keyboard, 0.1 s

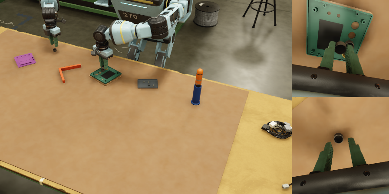R -557 1104 1846, 0 100 0, 76 0 -65, 32. L -222 1095 1597, 0 100 2, -76 -1 65, 22. Base. Camera 1161, 1 64 77, 100 -2 0

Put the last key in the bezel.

R> a1 f2 L> a7 f4 w1 x10
